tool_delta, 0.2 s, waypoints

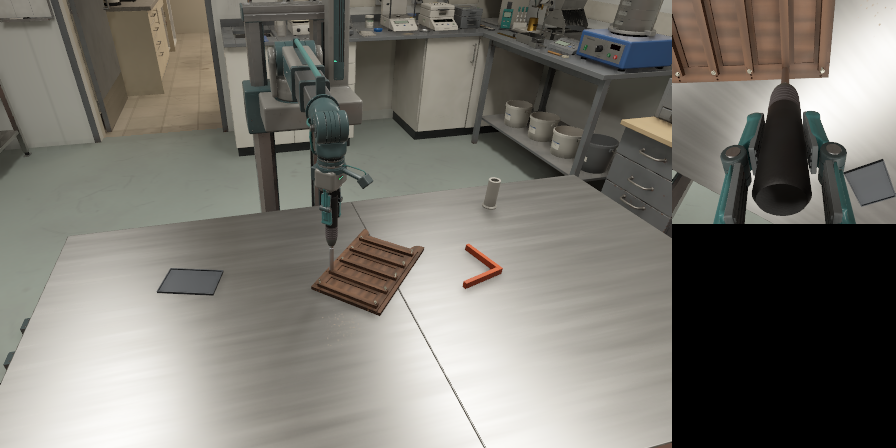R -9 580 929, 0 100 0, -49 0 -87, 31. Base. Camera 773, 0 55 84, 100 0 0

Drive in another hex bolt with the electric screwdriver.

R500501503500500500469 B500500500
